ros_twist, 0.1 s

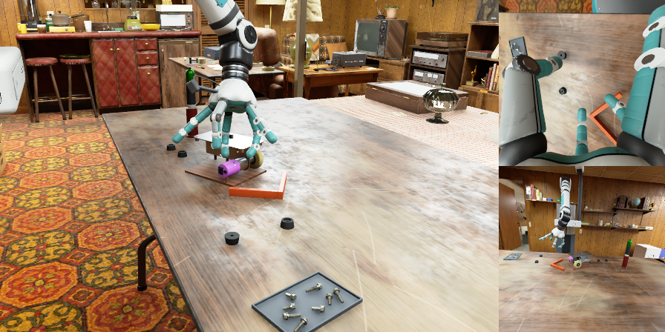R 552 -19 148, -24 -40 -89, 68 58 -45, 91, tips 0 -59 146, 113 -36 129, 30 41 147, -30 42 147, -111 -36 131. Base. Camera 230 -858 437, 38 86 -35, 92 -40 0

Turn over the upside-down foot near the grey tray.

twist: {linear: {x: -0.069, y: -0.211, z: -0.039}, angular: {x: -0.36, y: 0.34, z: 0.23}}
gripper: {position: 0.076}
thumb: {thumb_x: 0.000, thumb_y: 0.024, thumb_z: 0.000}
index: {index_x: 0.000, index_y: 0.000, index_z: 0.000}
middle: {middle_x: 0.020, middle_y: 0.022, middle_z: 0.000}
ring: {ring_x: 0.011, ring_y: -0.008, ring_z: 0.000}
little: {little_x: 0.000, little_y: 0.000, little_z: 0.000}
cmd_vel: {linear: {x: 0.000, y: 0.000}, angular: {z: 0.00}}
